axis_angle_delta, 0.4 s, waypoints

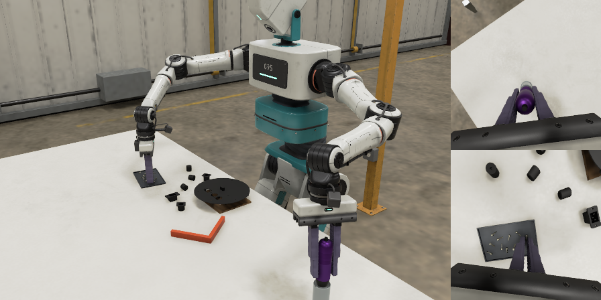R 545 -211 20, 0 0 -100, 43 90 0, 7. L 478 659 128, 8 16 -98, 92 -39 1, 33. Base. Camera 1081 1237 751, -48 -79 -38, -85 52 -2

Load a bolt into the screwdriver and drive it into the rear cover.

right position: 0.0 0.1 -0.7; rotation: 0.05 0.86 -0.50 0.5; gripper: 0.0
left position: -0.1 0.0 0.0; rotation: 0.22 0.97 0.04 0.4; gripper: 2.3
base: 0.0 0.0 0.0
